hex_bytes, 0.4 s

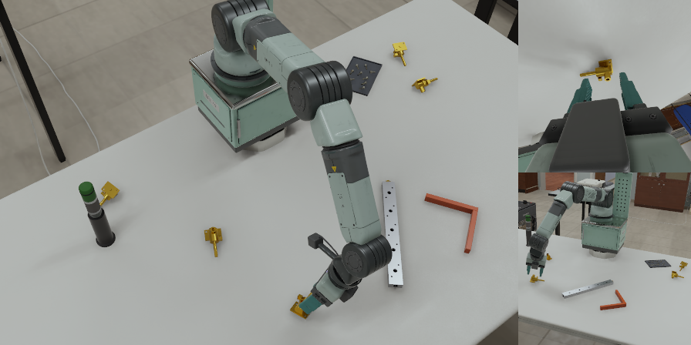R 117 1209 592, -39 92 5, -54 -18 -82, 53. Camera 1276, 0 79 61, 100 0 0

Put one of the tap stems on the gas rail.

80A7FC83F7F87F37FC6EB
